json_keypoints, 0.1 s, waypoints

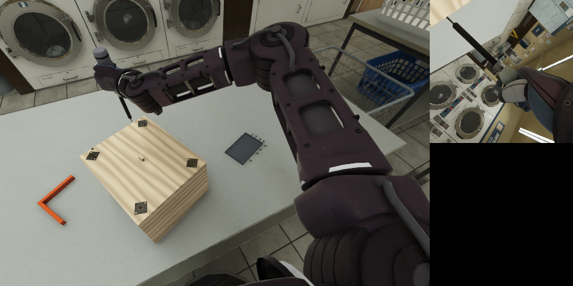R 680 -7 395, 96 -26 -7, 25 96 -14, 0, tips 30 53 86, 16 30 60, 4 28 60, -8 25 56, -18 24 55. Base. Head -26 51. Camera 120 -30 698, 56 -27 -78, -43 -90 0
{"arm": {"points": [564.1, 24.2, 404.1, 677.1, -16.8, 396.6, 682.1, 2.3, 393.8], "thumb": [29.7, 53.0, 86.2], "index": [16.4, 29.6, 60.1], "middle": [4.4, 28.3, 59.8], "ring": [-7.6, 24.6, 56.1], "little": [-17.9, 23.8, 54.9]}, "base": [0.0, 0.0, 0.000], "head": [-0.450, 0.897]}

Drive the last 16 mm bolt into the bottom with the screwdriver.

{"arm": {"points": [562.7, 21.0, 406.1, 675.3, -20.4, 396.5, 680.4, -1.3, 393.8], "thumb": [28.4, 55.6, 85.2], "index": [17.7, 38.8, 44.3], "middle": [4.0, 36.4, 46.8], "ring": [-9.0, 36.4, 47.0], "little": [-16.9, 33.8, 37.9]}, "base": [1.2, 11.8, 0.000], "head": [-0.448, 0.897]}
